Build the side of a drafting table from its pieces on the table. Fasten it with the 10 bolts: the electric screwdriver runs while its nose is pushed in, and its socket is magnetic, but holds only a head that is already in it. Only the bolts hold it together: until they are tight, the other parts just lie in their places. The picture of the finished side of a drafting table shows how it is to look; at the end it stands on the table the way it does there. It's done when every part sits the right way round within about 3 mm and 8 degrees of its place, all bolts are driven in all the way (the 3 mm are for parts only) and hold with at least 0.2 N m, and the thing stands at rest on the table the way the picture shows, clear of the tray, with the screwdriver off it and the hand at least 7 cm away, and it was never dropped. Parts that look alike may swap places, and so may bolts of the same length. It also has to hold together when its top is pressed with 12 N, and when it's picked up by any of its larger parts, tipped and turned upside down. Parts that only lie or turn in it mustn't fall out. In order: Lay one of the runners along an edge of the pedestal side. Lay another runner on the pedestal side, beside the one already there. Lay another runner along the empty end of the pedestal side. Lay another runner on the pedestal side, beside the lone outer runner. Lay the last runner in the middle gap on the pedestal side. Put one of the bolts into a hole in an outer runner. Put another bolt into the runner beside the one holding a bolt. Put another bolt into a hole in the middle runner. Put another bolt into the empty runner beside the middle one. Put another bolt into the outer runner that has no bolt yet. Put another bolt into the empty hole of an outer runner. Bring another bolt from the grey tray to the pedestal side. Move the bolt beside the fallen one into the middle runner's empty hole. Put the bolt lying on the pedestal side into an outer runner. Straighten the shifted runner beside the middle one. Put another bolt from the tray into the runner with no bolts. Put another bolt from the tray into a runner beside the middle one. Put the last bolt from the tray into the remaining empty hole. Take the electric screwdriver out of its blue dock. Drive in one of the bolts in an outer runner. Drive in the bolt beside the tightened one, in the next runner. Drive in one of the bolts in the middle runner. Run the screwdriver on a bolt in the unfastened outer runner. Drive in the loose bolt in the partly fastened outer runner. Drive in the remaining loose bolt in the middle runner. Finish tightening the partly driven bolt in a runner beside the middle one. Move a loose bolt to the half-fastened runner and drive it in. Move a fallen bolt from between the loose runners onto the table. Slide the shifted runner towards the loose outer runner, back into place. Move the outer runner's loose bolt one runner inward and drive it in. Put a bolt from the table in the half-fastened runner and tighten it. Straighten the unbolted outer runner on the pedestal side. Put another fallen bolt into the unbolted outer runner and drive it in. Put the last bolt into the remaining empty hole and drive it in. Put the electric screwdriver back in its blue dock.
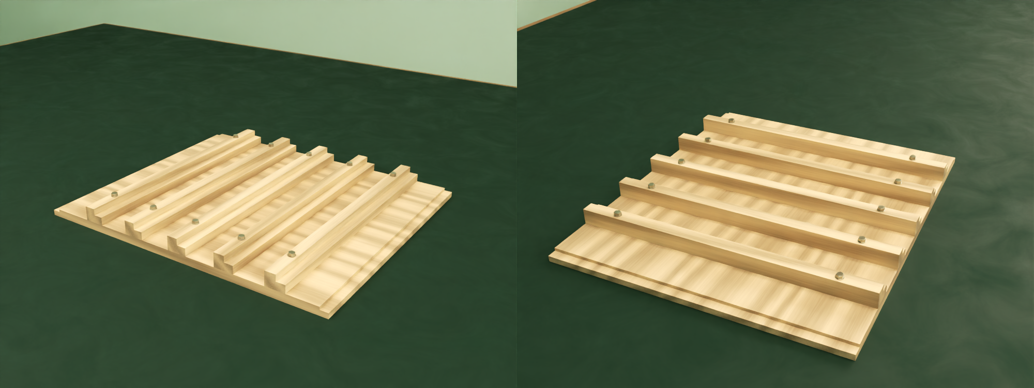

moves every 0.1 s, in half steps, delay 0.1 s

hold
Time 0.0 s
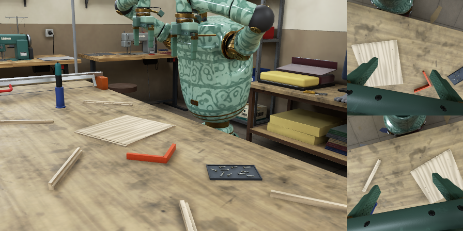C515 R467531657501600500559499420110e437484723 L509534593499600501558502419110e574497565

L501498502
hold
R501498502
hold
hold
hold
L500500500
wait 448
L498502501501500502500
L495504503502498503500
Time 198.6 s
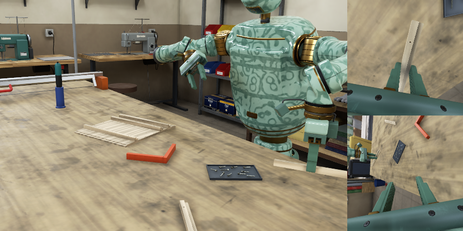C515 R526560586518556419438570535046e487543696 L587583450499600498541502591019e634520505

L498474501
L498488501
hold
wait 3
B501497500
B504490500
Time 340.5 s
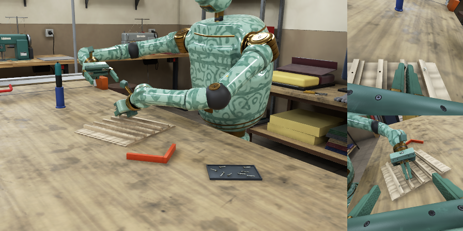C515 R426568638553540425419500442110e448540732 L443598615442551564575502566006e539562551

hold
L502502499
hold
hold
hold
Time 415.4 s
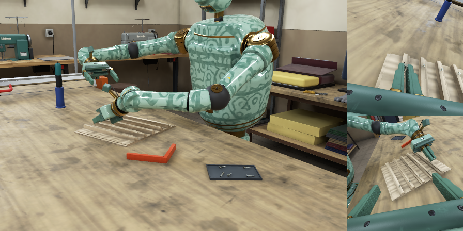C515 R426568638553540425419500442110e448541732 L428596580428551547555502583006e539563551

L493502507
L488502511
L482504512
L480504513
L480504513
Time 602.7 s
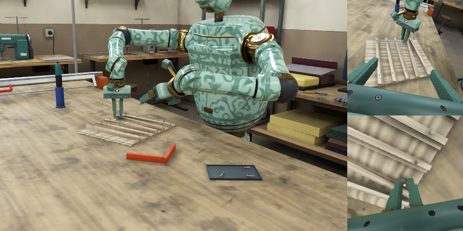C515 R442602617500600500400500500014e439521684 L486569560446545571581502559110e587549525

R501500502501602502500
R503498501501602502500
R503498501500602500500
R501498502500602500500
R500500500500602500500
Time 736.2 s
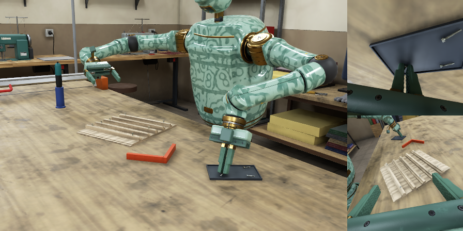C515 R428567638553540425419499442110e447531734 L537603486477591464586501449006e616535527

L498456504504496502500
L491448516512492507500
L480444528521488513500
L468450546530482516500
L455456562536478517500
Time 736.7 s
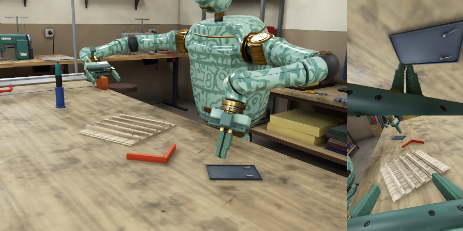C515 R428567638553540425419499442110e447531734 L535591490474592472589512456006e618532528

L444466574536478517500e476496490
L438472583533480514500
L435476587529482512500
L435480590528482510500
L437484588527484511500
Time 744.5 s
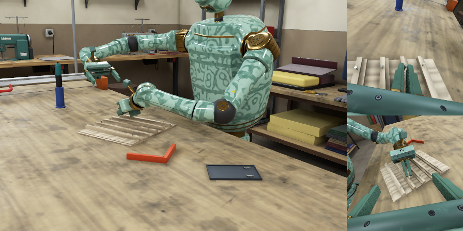C515 R428567638553540425419499442110e447531734 L446597613442551564575502566006e545578559

L492504510
L496502505
L499502503
L502504499
L502504499
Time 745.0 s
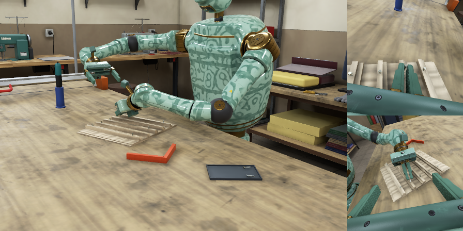C515 R428567638553540425419499442110e447531734 L444598615442551564575502566006e544578561

hold
L501502502
L501504502
hold
hold
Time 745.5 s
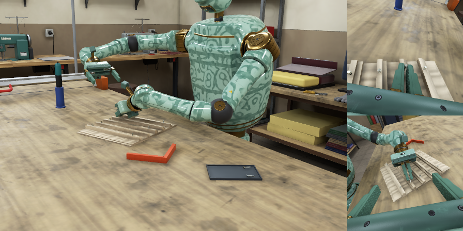C515 R428567638553540425419499442110e447531734 L444599615442551564575502566006e544578561

hold
hold
hold
hold
hold
hold
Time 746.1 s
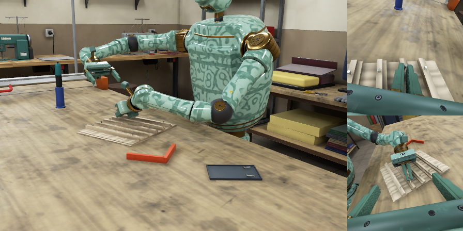C515 R428567638553540425419499442110e447531734 L444599615442551564575502566006e544578561

hold
hold
hold
L500500500
L500502500
L501502502500500500509
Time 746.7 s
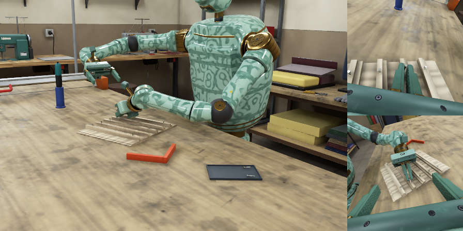C515 R428567638553540425419499442110e447531734 L444599615442551564575502566006e544578562

hold
L502500499500500500514
L502500499500502500505
hold
L501498502500500500500
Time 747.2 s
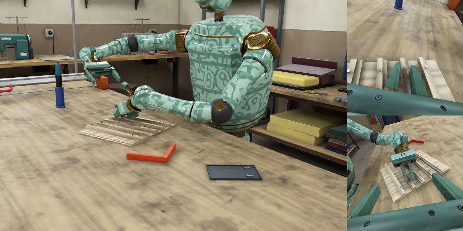C515 R428567638553540425419499442110e447531734 L444600615442551564575502566015e544578562

hold
hold
L502498499
L506494494
L511490488
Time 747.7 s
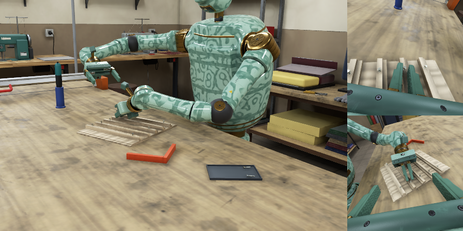C515 R428567638553540425419499442110e447531734 L444600615442551564575502566012e544578562

L520484479499500498500
L530482470499500496500
L542484455501498487500e531494464
L554488444501496480500
L565490435501494473500
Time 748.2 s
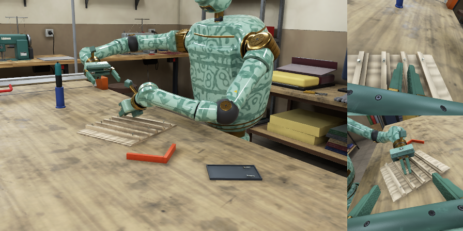C515 R428567638553540425419499442110e447531734 L450596608444553563574499567012e549577555

L572492428500492468500
L577492424499492467500
L577492424499492467500
L576490423500492468500
L576490423499492469500
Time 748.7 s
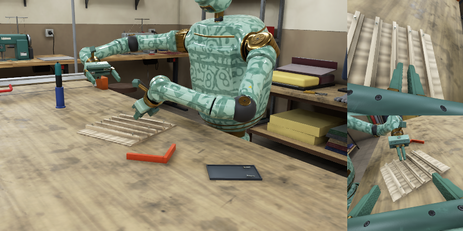C515 R428567638553540425419499442110e447531734 L469594590455567559566480572012e561570541

L576488423497492471500
L577490422498490468500
L577490422498490468500
L577490424497490471500
L575488425495490472500e546464479
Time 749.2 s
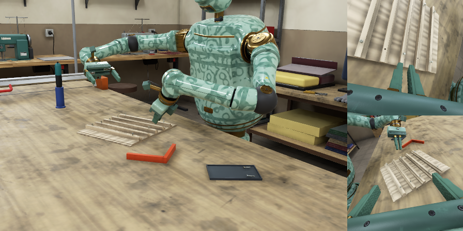C515 R428567638553540425419499442110e447531734 L489591569470578555552465578012e575559530

L576490427495490472500
L575488425495490472500
L577488424494490470500
L577488422494488470500
L577488422493488471500
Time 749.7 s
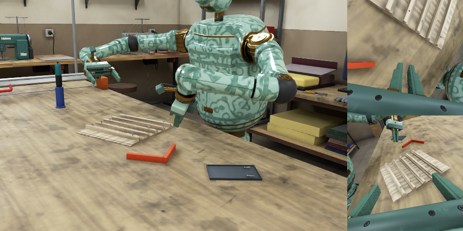C515 R428567638553540425419499442110e447531734 L509588550485586549535458584012e587549525

L577488424492488470500
L577488424492488470500
L577490422489486469500
L579492420488484467500
L579494420487484466500
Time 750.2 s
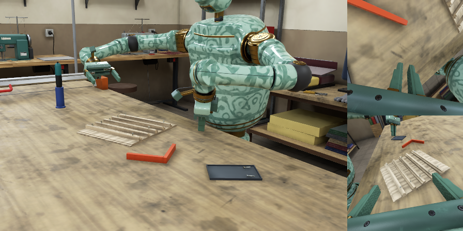C515 R428568638553540425419499442110e447531734 L529585529503591542513458590012e596538523

L579498420485482464500
L580502422480480460500
L578506426477480458500
L570514432474478455500
L559522441472478454500e475480495
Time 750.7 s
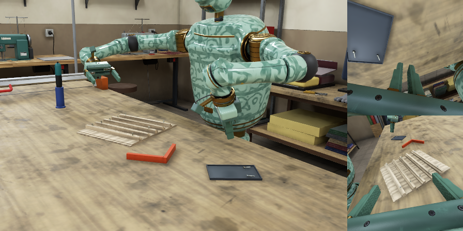C515 R428567638553540425418499442110e447531734 L549584509527591531485472595012e599531522

L543530457473480460500
L530530473477484470500e472492497
L515524487487492480500
L507516496493496490500
L502510499
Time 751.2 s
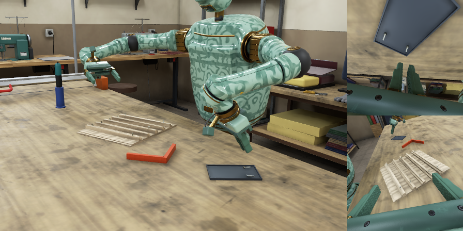C515 R428567638553540425419499442110e447531733 L558590500550584520465499594012e592529522

hold
hold
hold
hold
hold
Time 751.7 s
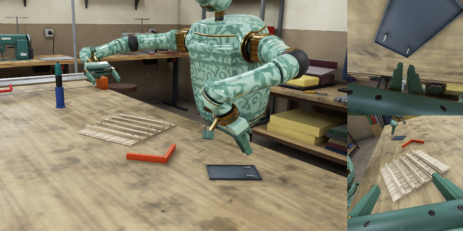C515 R428567638553540425419499442110e447531733 L558592500551584520464500593012e592529522

hold
hold
hold
hold
hold
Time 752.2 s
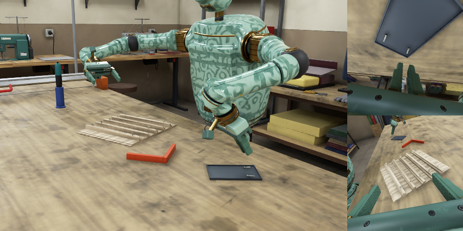C515 R428567638553540425419499442110e447531733 L558592500551584520464500593012e592529522

hold
hold
hold
hold
hold
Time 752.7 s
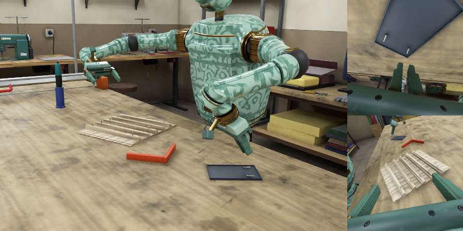C515 R428567638553540425419499442110e447531733 L558592500551584520464500593012e592529522

hold
hold
hold
hold
hold
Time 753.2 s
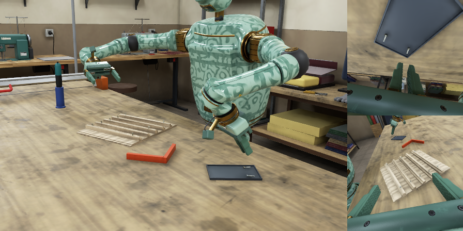C515 R428567638553540425419499442110e447531733 L558592500551584520464500593012e592529522

hold
hold
hold
hold
hold
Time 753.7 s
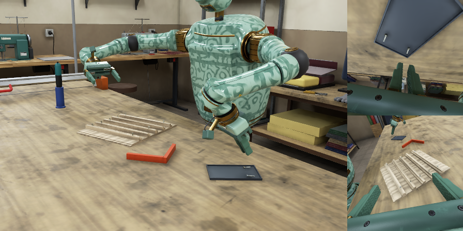C515 R428567638553540425419499442110e447531733 L558592500551584520464500593012e592529522

hold
hold
hold
hold
hold
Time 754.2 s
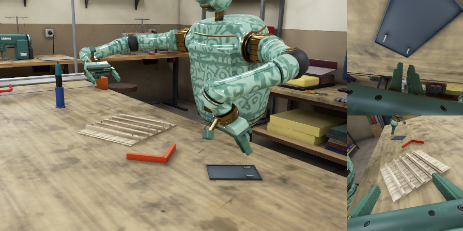C515 R428567638553540425419499442110e447531733 L558592500551584520464500593012e592529522

hold
hold
hold
hold
hold
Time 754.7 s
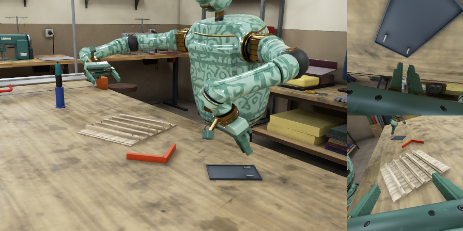C515 R428567638553540425419499442110e447531733 L558592500551584520464500593012e592529522

hold
hold
hold
hold
hold
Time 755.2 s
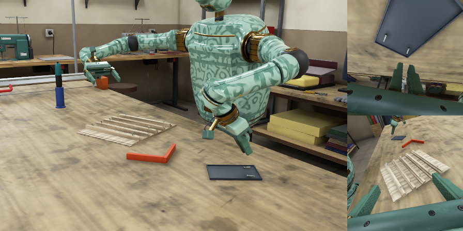C515 R428567638553540425419499442110e447531733 L558592500551584520464500593012e592529522

hold
hold
hold
hold
L501504502
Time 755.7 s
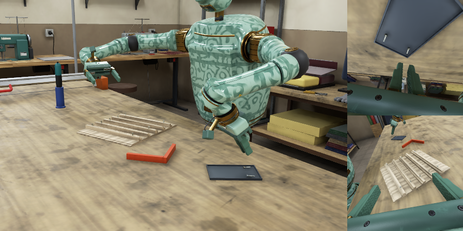C515 R428567638553540425419499442110e447531733 L558592500551584520464500593012e592529522

L501510502
L500520500
L500532500498498501500
L501540502
L501536502500498500500
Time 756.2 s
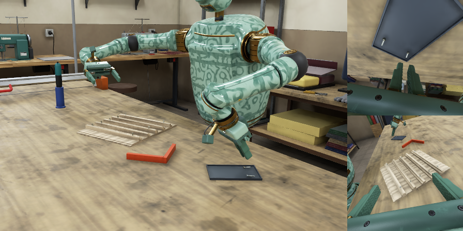C515 R428567638553540425419499442110e447531733 L558596500551584520464500593012e591532522

L500528500
L500520500
L501514502
hold
L500502500
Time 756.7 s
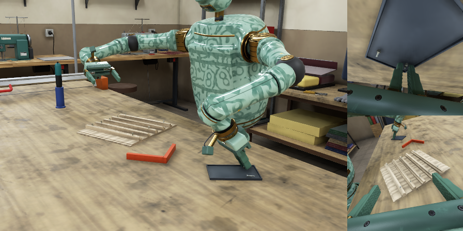C515 R428567638553540425419499442110e447531733 L558603500551584520463500593012e589535522

hold
L502502499500500500489
hold
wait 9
L501500502
L501494502
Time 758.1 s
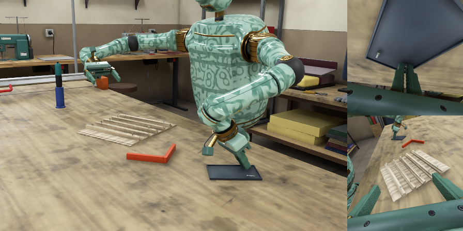C515 R428567638553540425419499442110e447531733 L558604500551584520463500593006e589536522

L501486502
L501470502501500502500
L498456504503502505500
L489448512509508513500
L480444523516514523500
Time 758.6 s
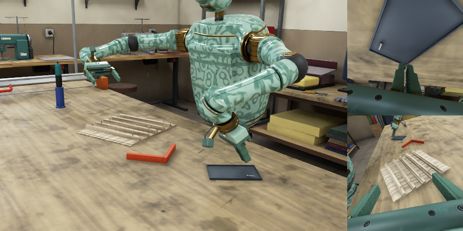C515 R428567638553540425419499442110e447531733 L558597500549585521464498593006e591533522

L467446541522520533500
L454452557525526541500
L443462572523526542500
L434468585523524542500
L430474590521522539500
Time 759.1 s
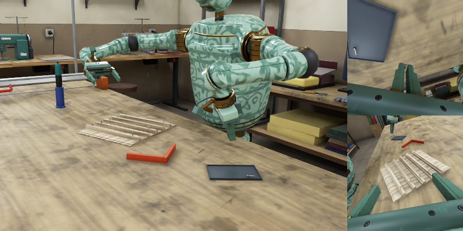C515 R428567638553540425419499442110e447531733 L547585514525592530489472595006e599529522

L430480590517522537500
L431486587515520536500
L432488589513518534500
L430490590512518535500
L430492590511518534500
